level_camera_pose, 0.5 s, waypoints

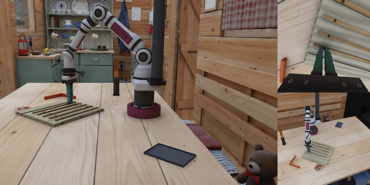R -366 354 1341, 0 100 -1, -34 -1 -94, 5. Camera 1149, 1 22 98, 100 -2 0
R408589585500600499466499406005

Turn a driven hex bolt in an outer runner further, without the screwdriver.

R408588585500600499462499407020
